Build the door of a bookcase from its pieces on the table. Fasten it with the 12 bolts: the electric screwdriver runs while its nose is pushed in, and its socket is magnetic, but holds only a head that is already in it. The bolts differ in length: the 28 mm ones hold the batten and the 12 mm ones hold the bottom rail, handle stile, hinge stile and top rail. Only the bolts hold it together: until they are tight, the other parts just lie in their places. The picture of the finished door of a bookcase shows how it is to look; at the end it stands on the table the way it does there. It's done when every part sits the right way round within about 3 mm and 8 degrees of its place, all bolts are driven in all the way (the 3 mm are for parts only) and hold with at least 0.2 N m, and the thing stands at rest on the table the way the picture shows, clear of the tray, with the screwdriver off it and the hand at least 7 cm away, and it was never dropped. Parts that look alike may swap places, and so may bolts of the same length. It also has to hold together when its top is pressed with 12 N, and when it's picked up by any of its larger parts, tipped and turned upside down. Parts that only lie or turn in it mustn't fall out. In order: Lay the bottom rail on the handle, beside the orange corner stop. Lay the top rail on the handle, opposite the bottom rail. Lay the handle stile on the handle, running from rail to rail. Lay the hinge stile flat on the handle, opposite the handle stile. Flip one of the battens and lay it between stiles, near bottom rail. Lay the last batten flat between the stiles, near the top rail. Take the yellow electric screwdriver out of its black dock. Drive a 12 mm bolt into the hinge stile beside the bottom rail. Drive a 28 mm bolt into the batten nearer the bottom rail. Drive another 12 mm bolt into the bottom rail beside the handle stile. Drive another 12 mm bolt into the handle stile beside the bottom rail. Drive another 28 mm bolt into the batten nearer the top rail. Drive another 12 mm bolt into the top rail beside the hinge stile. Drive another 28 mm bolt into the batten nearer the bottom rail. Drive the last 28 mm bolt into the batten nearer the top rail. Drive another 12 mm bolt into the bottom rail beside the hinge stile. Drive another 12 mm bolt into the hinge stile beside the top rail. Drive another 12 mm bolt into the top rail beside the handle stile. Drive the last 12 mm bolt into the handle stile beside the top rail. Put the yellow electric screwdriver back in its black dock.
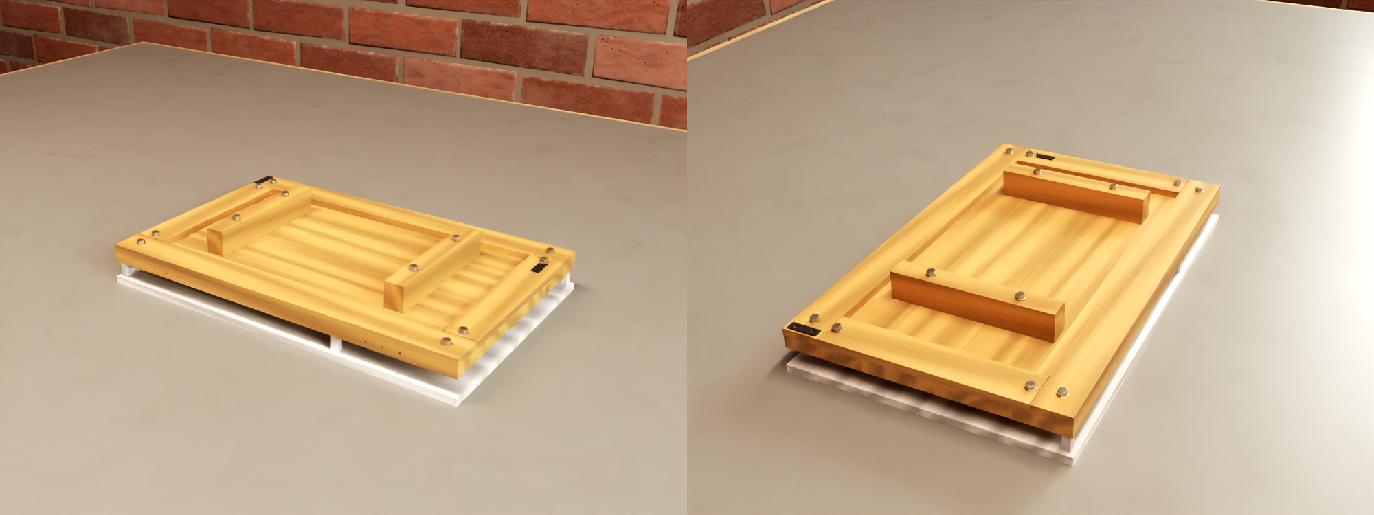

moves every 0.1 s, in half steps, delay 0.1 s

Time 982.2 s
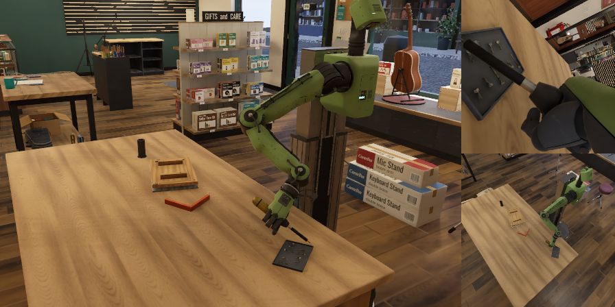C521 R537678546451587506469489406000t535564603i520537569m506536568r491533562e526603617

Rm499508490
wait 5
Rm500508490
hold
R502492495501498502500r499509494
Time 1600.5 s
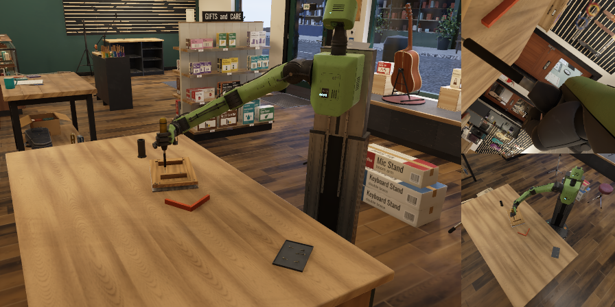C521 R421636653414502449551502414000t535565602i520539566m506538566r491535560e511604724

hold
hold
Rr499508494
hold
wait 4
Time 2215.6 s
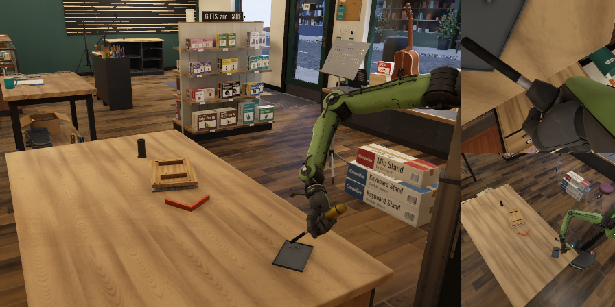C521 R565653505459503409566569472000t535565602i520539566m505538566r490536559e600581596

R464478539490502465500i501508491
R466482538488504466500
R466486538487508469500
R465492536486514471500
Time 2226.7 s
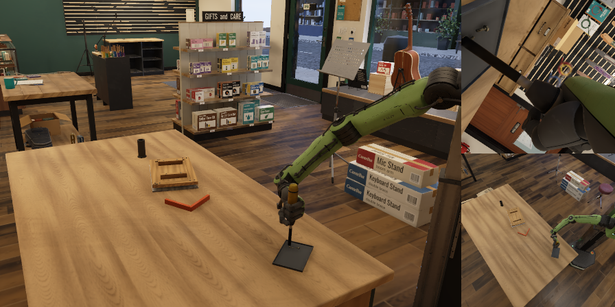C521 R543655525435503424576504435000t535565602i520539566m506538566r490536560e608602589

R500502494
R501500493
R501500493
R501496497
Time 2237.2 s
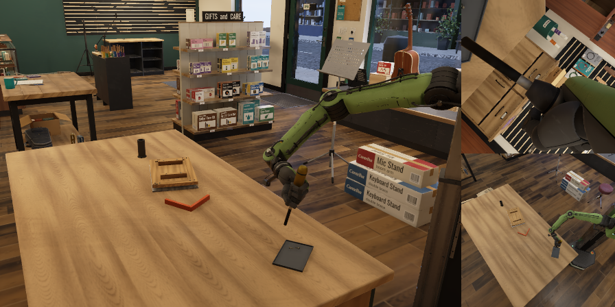C521 R550637519467507406591528470000t535565602i520539566m505538566r490536560e596579591

R532498461505480528500i501508491
R533510458502486532500
R533518458499492535500
R531524459497500534500
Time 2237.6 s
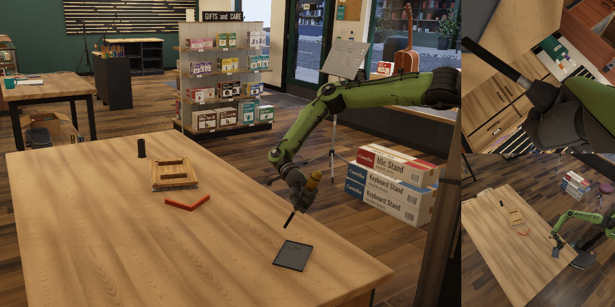C521 R557637510477503403586548481000t535565602i520539566m505538566r490536560e593573590

R529526464495506535500
R529532466495510535500
R529534471496514532500
R529538475500518530500
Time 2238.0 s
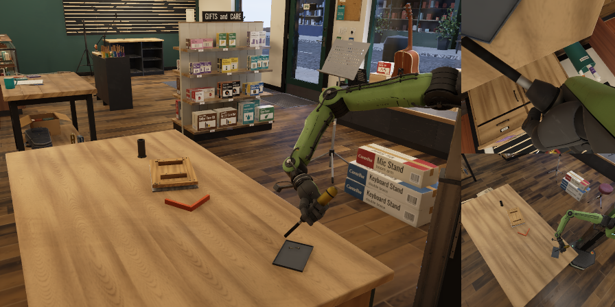C521 R563643503473492404570567475000t535565602i520539566m505538566r490536560e596577592

R528538480501522530500
R531542485505522528500
R533546491508524525500
R534550499514526523500
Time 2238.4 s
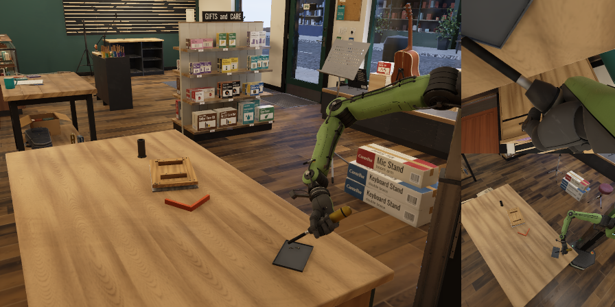C521 R568651500462485409549580466000t535565602i520539566m505538566r490536560e605588597

R534552503517526519500
R532550510519524514500
R532548515521520509500i500508491
R528538515519516505500
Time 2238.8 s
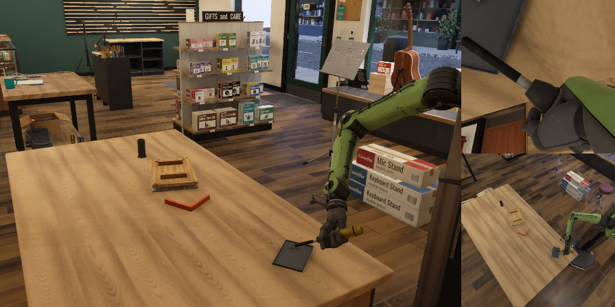C521 R575662501447488416532589468000t535565602i520539566m505538566r490536560e618600600

R522528511514510503500
R513514505509504501500
hold
hold
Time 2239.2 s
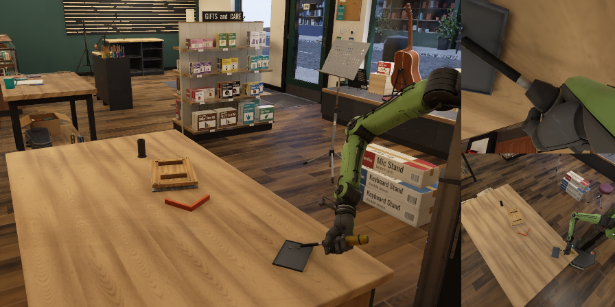C521 R578667503442494419527592473000t535565602i520539566m505538566r490536560e626606602

hold
hold
hold
Ri501508491
hold
hold
hold
hold
hold
hold
hold
hold
hold
hold
hold
hold
hold
hold
hold
hold
hold
Ri501508492
hold
hold
hold
hold
hold
hold
hold
hold
Ri501508491
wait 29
Rr500507493
hold
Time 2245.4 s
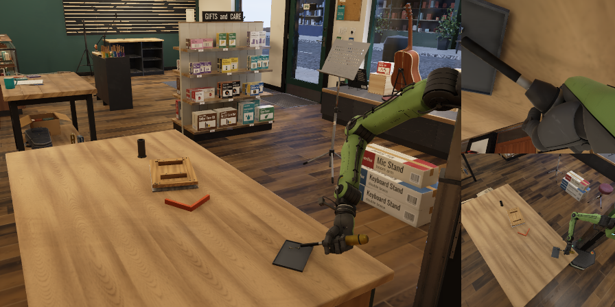C521 R578667503442494418527592474000t535565602i520539566m505538566r490536560e626606602

hold
hold
Rr499508494
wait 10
Rr499508495
hold
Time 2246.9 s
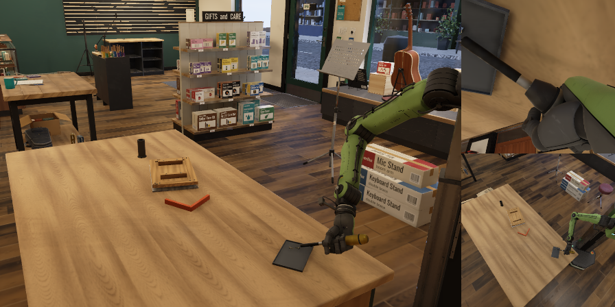C521 R578667503442494418527592474000t535565602i520539566m505538566r490536559e626606602

hold
Ri500508491
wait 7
Ri501508491
hold
Rr500508494
hold
hold
hold
hold
hold
hold
Rr499507494
hold
hold
hold
hold
R498504501500502500500
R496514500499506503500
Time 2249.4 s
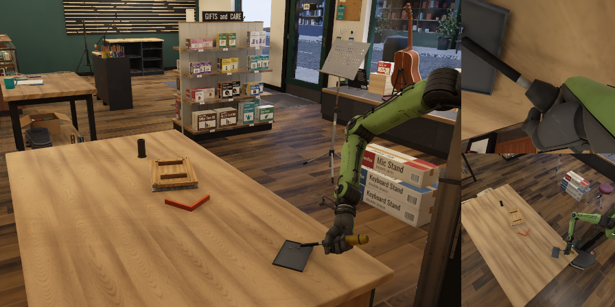C521 R578667503442494418527592474000t535565602i520539566m505538566r490536560e626606602

R496514502
R497506503i501508492
R495500504
hold
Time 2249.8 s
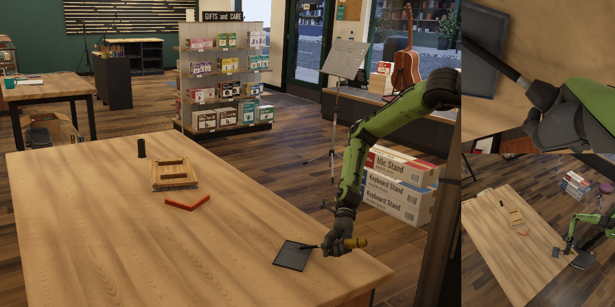C521 R577670503440492420525593472000t535565602i520539566m505538566r490536560e628609600

R499498503
R499498503
hold
R499498503
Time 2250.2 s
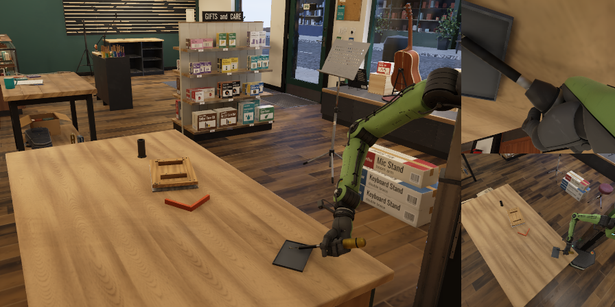C521 R577670504440492420525593472000t535565602i520539566m505538566r490536560e628609600

R498500501
R499500503i501508491
R502500504500498500500
R503500507498496501500
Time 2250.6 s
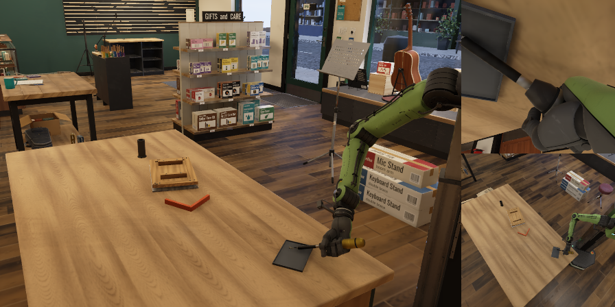C521 R576670504440492420525593472000t535565602i520539566m505538566r490536560e628609600

R500498511500496500500
R496498510
R492498507
R490498506
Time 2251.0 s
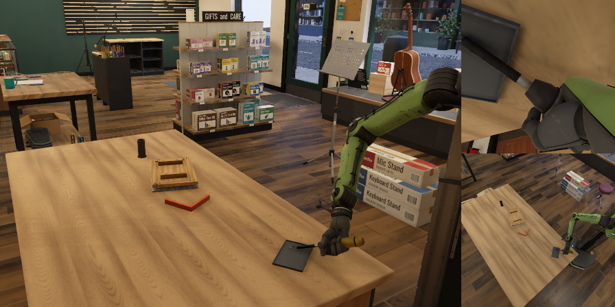C521 R576670505443492419526593472000t535565602i520539566m505538566r490536560e627607601

R490498506
R490498506
R493498505501498497500
hold
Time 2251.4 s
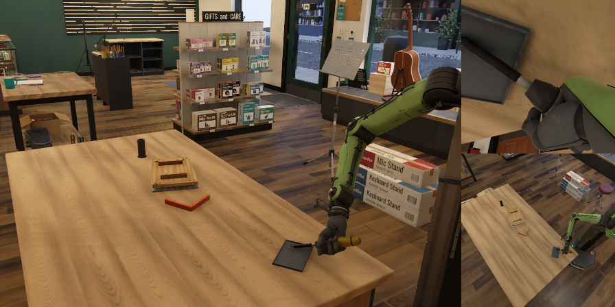C521 R574670507442492419526593472000t535565602i520539566m505538566r490536560e626606601

R500498500
hold
hold
hold
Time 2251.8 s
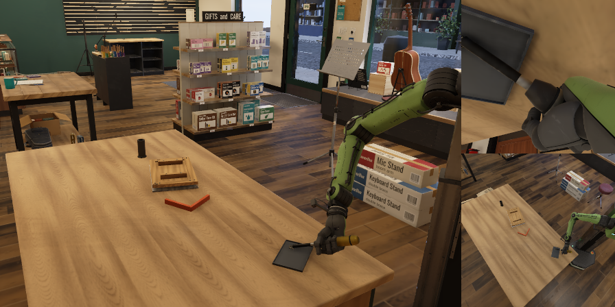C521 R573670507443492418526593473000t535565602i520539566m505538566r490536560e624606601

hold
hold
hold
hold
hold
hold
hold
hold
hold
hold
hold
hold
Ri501508492
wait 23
Ri500508492
Rr500507493
hold
hold
hold
hold
hold
hold
Rr499508494
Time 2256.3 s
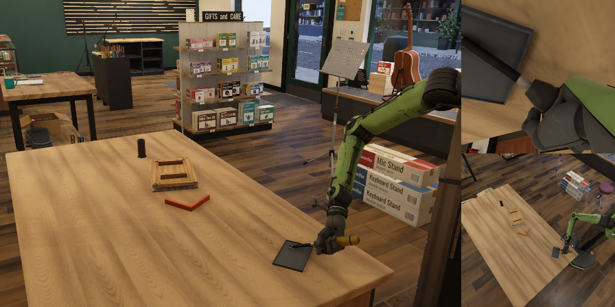C521 R573670507443492418526593473000t535565602i520539566m505538566r490536559e624606601

hold
Ri501508491
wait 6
R498498501500500500500
R497498503
R498498505498498501500
R499498509498496501500
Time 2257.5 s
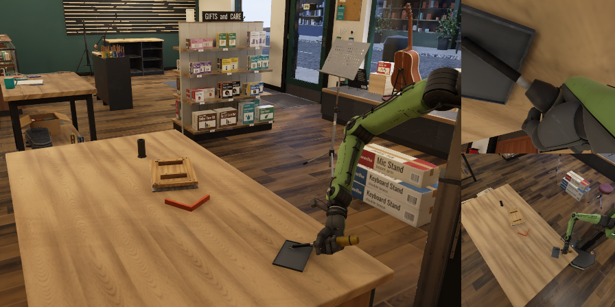C521 R573670507443492418526592472000t535565602i520539566m505538566r490536559e624606601

R499496509498496501500
R497498508500496500500
R493498505i501508492
R491498504
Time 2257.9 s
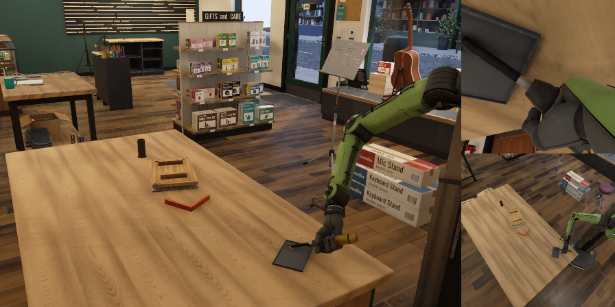C521 R572670508446490417526592472000t535565602i520539566m505538566r490536559e624604601

R491496504
R493496505499498498500
R499498507499496498500
R503498507500496500500
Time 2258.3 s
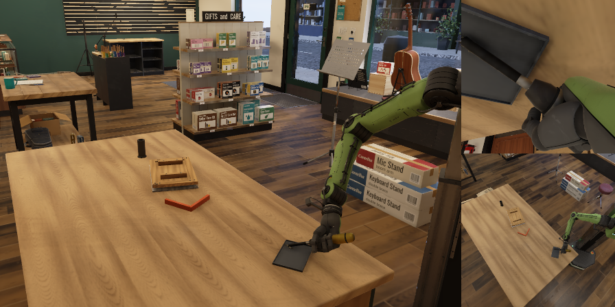C521 R570670509446490416526592472000t535565602i520539566m505538566r490536559e622604601

hold
R501498502500498500500m501508494
R498498501
hold
